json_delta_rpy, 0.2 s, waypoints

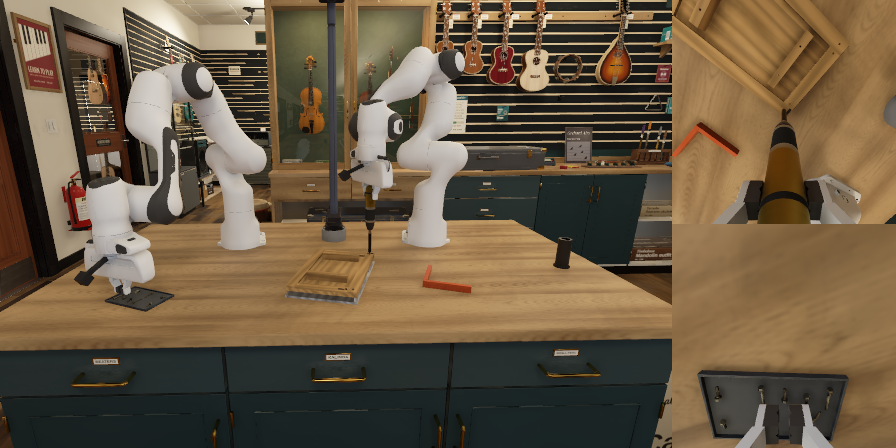R 556 -558 46, 0 0 -100, -36 -93 0, 7. L 288 114 237, 0 0 -100, -92 -40 0, 31. Camera 1476 -18 463, -97 2 -26, 2 100 -1

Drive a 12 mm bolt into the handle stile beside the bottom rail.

{"right": {"rotation": {"roll": 0.1, "pitch": -0.1, "yaw": -0.1}, "grip": 0.11}, "left": {"position": {"x": 0.0, "y": 0.0, "z": -6.0}, "rotation": {"roll": -0.1, "pitch": 0.0, "yaw": 0.0}, "grip": 0.00}}
